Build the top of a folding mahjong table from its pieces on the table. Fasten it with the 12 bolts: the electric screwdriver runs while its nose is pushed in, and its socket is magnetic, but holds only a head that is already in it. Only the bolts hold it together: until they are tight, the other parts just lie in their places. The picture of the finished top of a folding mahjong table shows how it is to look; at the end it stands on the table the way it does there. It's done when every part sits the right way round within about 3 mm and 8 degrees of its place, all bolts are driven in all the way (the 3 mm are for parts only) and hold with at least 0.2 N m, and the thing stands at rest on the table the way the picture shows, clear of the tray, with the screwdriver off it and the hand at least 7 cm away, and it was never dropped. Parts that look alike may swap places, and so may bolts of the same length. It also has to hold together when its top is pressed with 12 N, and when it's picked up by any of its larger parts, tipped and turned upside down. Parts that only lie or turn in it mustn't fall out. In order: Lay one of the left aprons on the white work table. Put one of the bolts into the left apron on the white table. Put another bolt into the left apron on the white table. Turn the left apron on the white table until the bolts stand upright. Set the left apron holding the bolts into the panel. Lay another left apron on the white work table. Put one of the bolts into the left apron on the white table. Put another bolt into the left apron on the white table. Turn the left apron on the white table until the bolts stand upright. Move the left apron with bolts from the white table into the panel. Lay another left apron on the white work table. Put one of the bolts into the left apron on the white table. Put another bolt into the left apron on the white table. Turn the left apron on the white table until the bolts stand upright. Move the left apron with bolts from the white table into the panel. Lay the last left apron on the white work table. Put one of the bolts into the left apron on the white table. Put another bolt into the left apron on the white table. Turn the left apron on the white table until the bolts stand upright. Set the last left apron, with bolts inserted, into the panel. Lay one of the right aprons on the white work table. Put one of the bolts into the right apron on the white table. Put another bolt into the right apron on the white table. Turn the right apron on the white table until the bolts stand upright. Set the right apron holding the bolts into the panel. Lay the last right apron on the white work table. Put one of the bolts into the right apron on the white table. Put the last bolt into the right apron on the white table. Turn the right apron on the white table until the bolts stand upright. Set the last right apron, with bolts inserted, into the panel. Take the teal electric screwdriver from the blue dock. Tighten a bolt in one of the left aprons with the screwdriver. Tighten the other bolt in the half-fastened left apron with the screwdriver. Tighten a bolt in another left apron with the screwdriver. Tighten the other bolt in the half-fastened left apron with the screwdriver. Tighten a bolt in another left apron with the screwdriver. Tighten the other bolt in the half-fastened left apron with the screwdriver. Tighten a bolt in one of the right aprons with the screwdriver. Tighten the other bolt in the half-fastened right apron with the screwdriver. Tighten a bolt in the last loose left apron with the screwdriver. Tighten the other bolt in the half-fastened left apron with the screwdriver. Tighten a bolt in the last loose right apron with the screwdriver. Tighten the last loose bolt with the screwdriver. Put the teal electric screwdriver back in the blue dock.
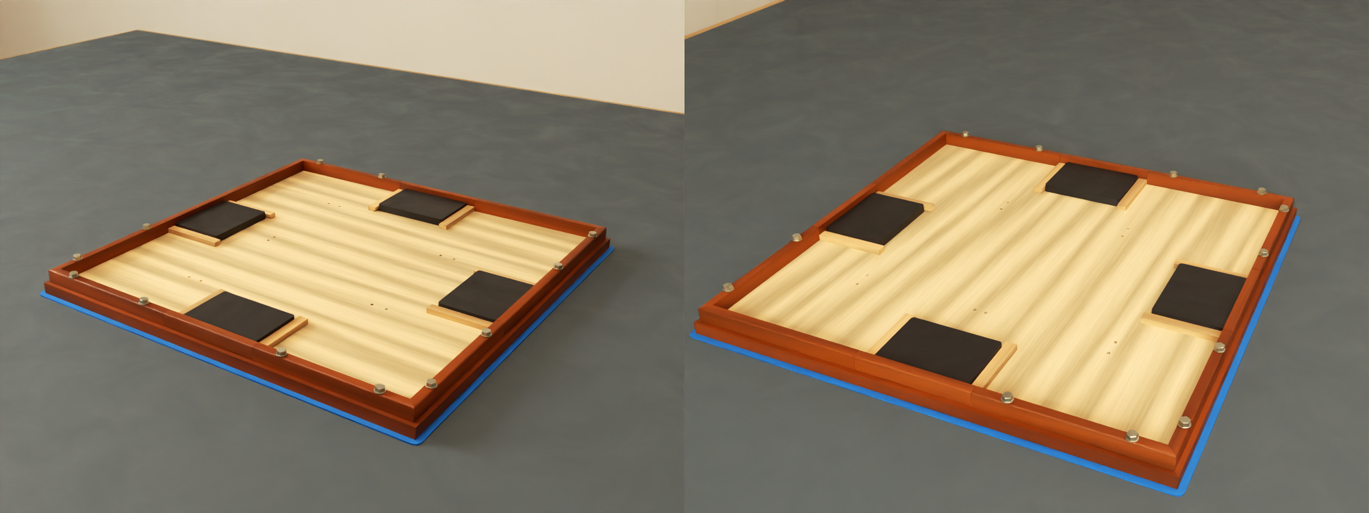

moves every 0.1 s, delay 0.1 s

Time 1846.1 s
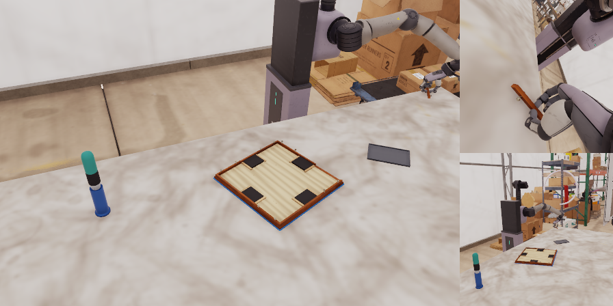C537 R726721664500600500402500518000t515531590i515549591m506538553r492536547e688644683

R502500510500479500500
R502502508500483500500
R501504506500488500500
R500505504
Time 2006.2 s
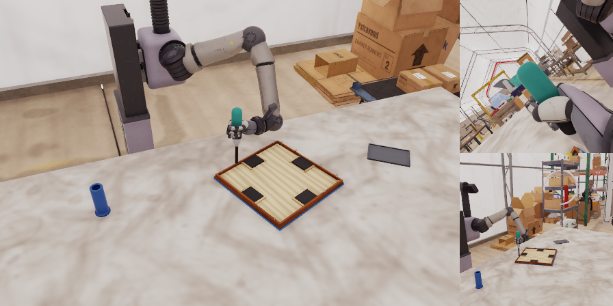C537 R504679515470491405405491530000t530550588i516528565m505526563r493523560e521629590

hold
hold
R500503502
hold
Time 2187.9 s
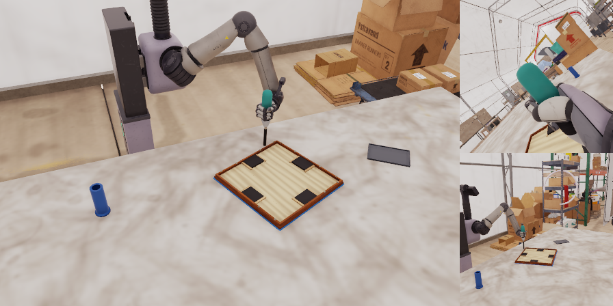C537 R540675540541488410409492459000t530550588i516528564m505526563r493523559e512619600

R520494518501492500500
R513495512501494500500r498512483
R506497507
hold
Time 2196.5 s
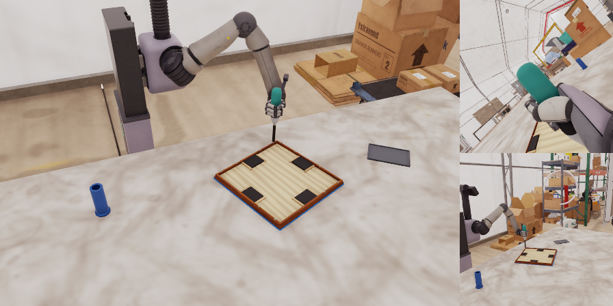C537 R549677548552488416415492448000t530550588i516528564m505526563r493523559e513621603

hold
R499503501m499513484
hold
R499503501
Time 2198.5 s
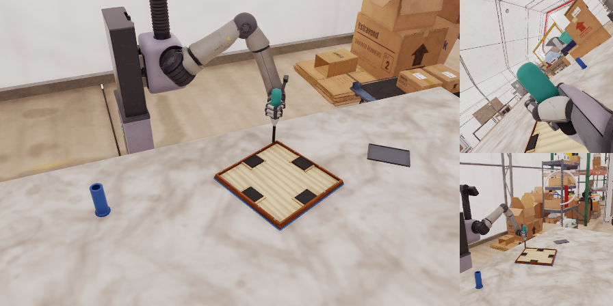C537 R549678548552488416415492448000t531550588i516528564m505526563r493523559e514622603

R499503501
hold
R499504501t497511494
Ri500508477
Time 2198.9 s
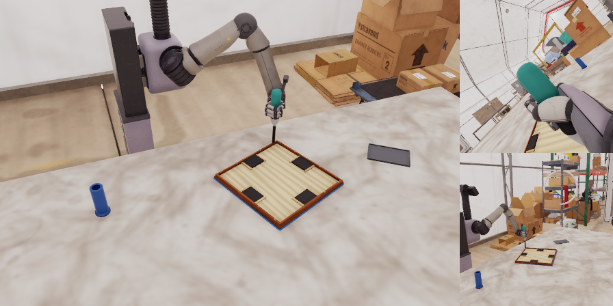C537 R549678548552488416415492448000t531550588i516528564m505526563r493523559e514622604

hold
hold
hold
hold
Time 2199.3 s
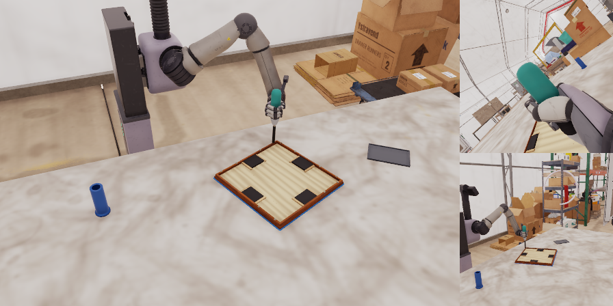C537 R549678548552488416415492448000t531550588i516528564m505526563r493523559e514622603

hold
hold
hold
R499503501
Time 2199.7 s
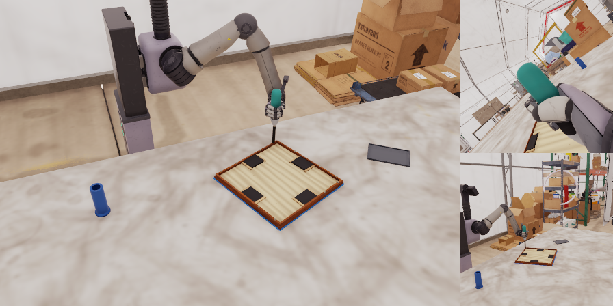C537 R549678548552488416415492448000t531550588i516528564m505526563r493523559e514622603

hold
R499504501
hold
hold
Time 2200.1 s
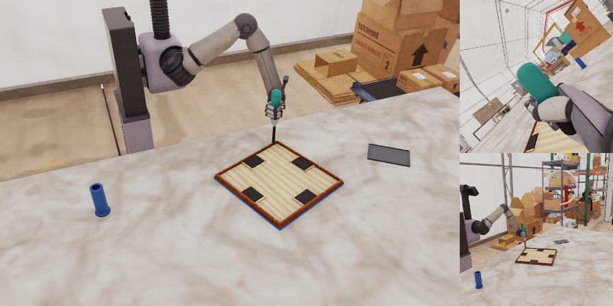C537 R549679548552488416415492448000t531550588i516528564m505526563r493523559e514623603

hold
hold
hold
hold
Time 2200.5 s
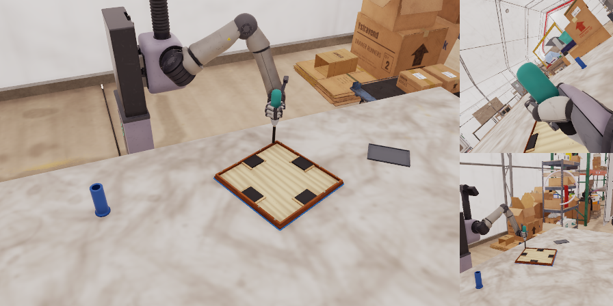C537 R549679548553488416415492448000t531550588i516528564m505526563r493523559e514623604

hold
hold
hold
hold
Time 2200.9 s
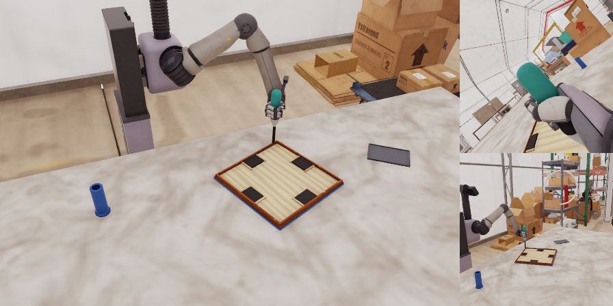C537 R549679548552488416415492448000t531550588i516528564m505526563r493523559e514623603

hold
hold
hold
hold
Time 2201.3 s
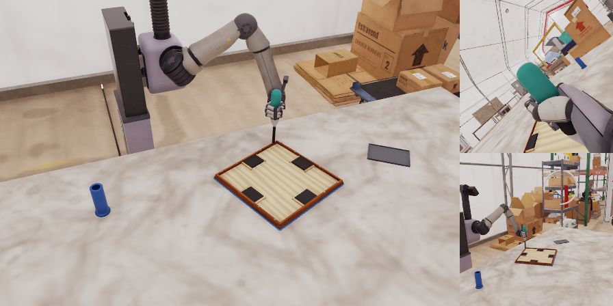C537 R549679548552488416415492448000t531550588i516528564m505526563r493523559e514623603

R499504501
hold
hold
hold
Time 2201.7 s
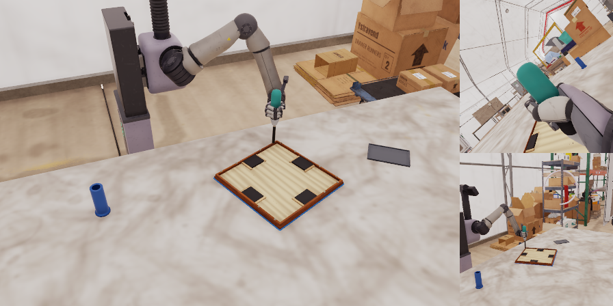C537 R549679548552488416415492448000t531550588i516528564m505526563r493523559e514623603

hold
hold
Re504504494
R499501501
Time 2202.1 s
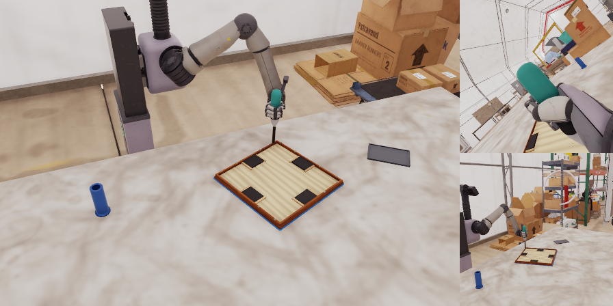C537 R549679548552489416415492448000t531550588i516528564m505526563r493523559e514623603

R499498501
R499496501
R499496502
R499495502
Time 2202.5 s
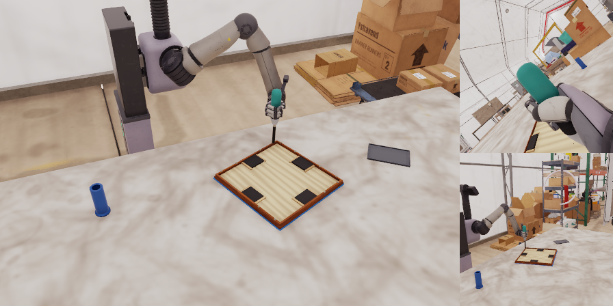C537 R549678548552488416415492448000t531550588i516528564m505526563r493523559e514621602

R499493502
R498492501
Rr498512483
R498496501m501513484
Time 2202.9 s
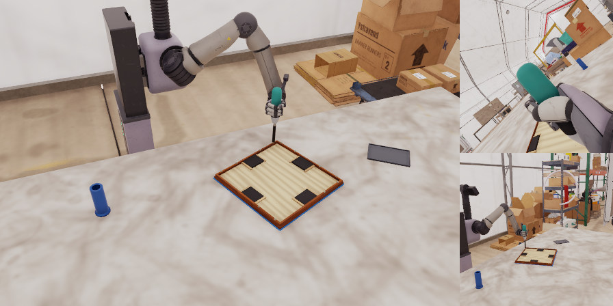C537 R549676548552488416415492448000t530550588i516528564m504526563r493523559e513621602

hold
Rt499511493
hold
Rr499512483
Rt498511494
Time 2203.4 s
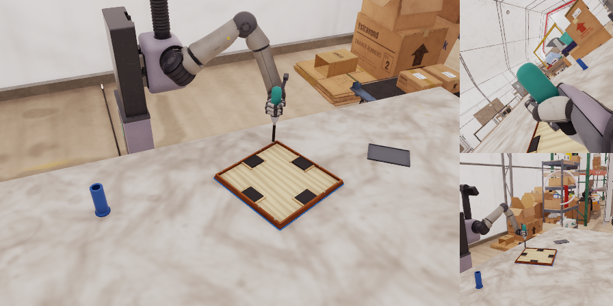C537 R549676548552488416415492448000t531550588i516528564m504526563r493523559e513620602

hold
hold
hold
Rm500513484
hold
Rr499512483
hold
hold
hold
hold
Rm499514484
hold
hold
hold
Rr500512483
hold
Rt497511494m501513484
hold
hold
hold
hold
Ri501508477r499512483
hold
hold
hold
hold
Rt498511494r498512482
hold
hold
Rr499512483
Rm500514484
hold
hold
hold
hold
Rt499511493
hold
hold
hold
Rt498511494m499514484
hold
hold
hold
Ri500508477
hold
Rm501514484
hold
hold
hold
hold
Rt497511494
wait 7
Rr500513483
hold
hold
hold
hold
hold
Rr499512483
Rt498511493m499514484
hold
Rr498512484
hold
hold
Rt499511494i501508477
Rm501514484
hold
hold
Rr499512483
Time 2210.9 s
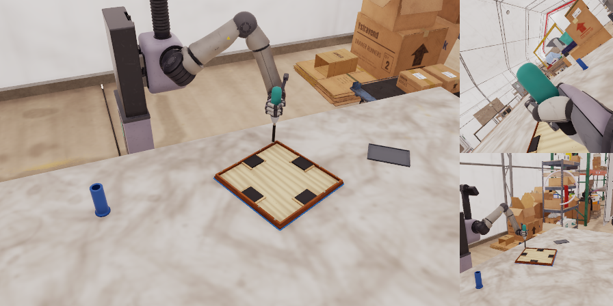C537 R549676548552488416415492448000t531549588i516528564m505526563r493523559e513620602

hold
hold
hold
Rt498511494
hold
hold
Rr500512483
hold
hold
hold
hold
Rr499512483
hold
Rt497511493
hold
hold
Ri500508477
Rm499514484r498512483
hold
hold
hold
hold
hold
Rm501514484r499512483
hold
hold
hold
hold
hold
hold
Rr500512483
hold
hold
hold
hold
Rr499512483
Rt499511494i501508477
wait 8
Rr498512483
hold
hold
Rm499514484
hold
Rt497511494r499512483
hold
hold
hold
Rm501514484
Ri500508477
hold
hold
hold
hold
hold
Rr500512483
hold
Rt498511494
hold
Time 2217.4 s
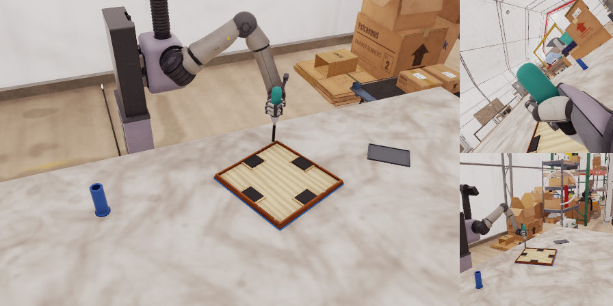C537 R549676548552488416415492448000t531550588i516528564m504526563r492523559e513620602

Rr499512483
hold
hold
Rt499511493
hold
hold
hold
hold
hold
hold
Rt498511494i501508477
hold
Rr498512483
Rm499514484
hold
hold
Rr499512483
hold
hold
Rm501514484
Rt497511494
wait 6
Ri500508477
hold
Rr500512483
hold
hold
hold
Rt498511494
hold
Rr499512483
hold
hold
Rt499511493m500514484
hold
hold
hold
hold
Rr498512483
Rt498511494
hold
hold
hold
hold
hold
Rm499514484
Rr499512483
hold
Ri501508477
hold
Rm500514484
Rt497511494r500512483
Rm501514484
hold
R498498500
R493497497500502500500
R486495494500504500500
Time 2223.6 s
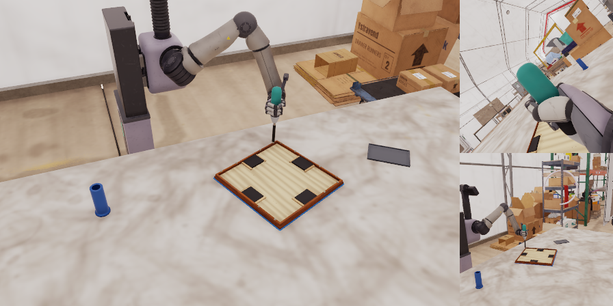C537 R549676548552488416415492448000t530550588i516528564m505526563r493523559e513620602

R474492487500508500500
R464489481501510500500r499512482
R456487477501513501500
R453486475501514501500
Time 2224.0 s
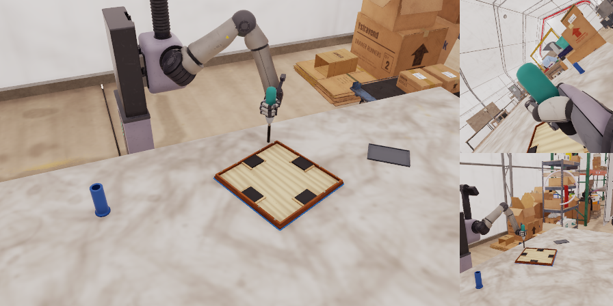C537 R542674544546487412411492455000t530550588i516528564m505526563r493523559e512618600

R452485474500515500500t498511494
R453486472500515500500
R457486467500515500500
R461487463500514500500
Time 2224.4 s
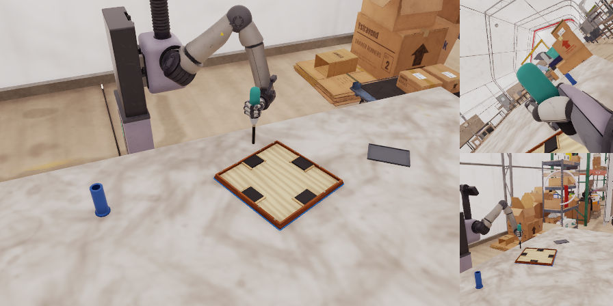C537 R525670534531488406405491470000t530549589i516528564m505526563r493523559e508612594

R464487460500514500500r498512483
R464487459500514500500
R464487459500514500500
R463487460500514500500
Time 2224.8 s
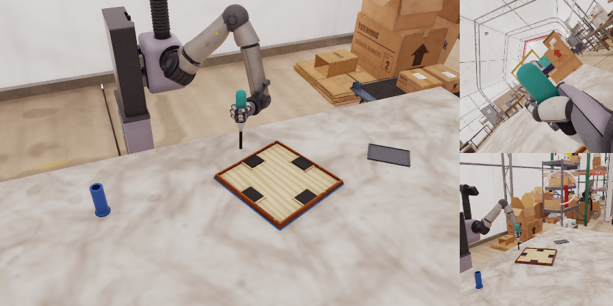C537 R512666520515487402401491486000t530549589i516528564m505526563r493523559e505609586

R460487464501513500500t499511493
R457488468501511500500i500508477r499512483
R454489471501510500500
R453490472500509500500
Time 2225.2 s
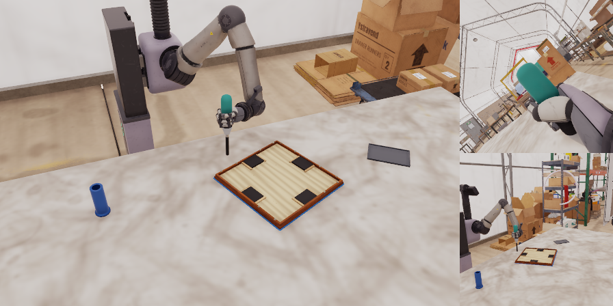C537 R498662506499487401400491502000t531550588i516528564m505526563r493523559e502608579

R452490473500509500500t498511494e488497481
R452489473500509500500
R452490473501510500500
R452490474501510500500e498504487
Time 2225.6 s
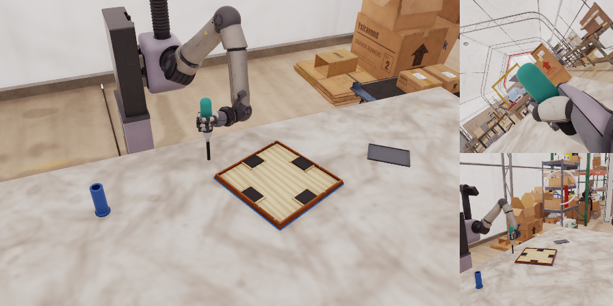C537 R479659495487487402401491514000t531550588i516528564m505526563r493523559e497606571

R452491474500509500500e503508488
R452490478500509500500
R451490487500509500500
R449489496500509500500m499514484
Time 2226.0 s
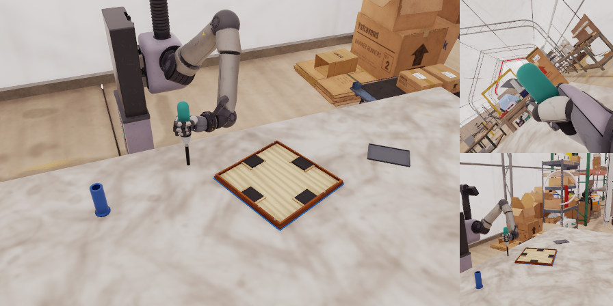C537 R463656486476487404404491525000t531550588i516528564m505526563r493523559e497608567

R447490505500510500500
R446490509501510500500r500512483e500503496
R446490510501510500500e505506496
R446488510500509500500
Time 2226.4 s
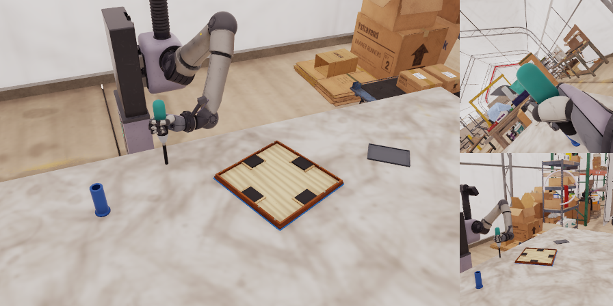C537 R444654487465487407407491536000t531550588i516528564m504526563r493523559e497609564

R446488510500509500500
R448489510500509500500m501514484
R454491509501509500500t497511494
R463492508500507500500
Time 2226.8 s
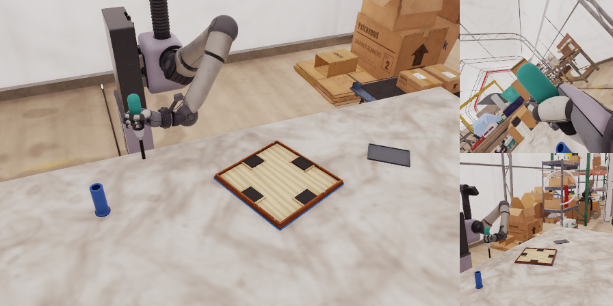C537 R427651489457487411411491545000t531550588i516528564m504526563r493523559e496610561

R474493506500505500500
R484494504500503500500r499512483
R492496503
R497498502
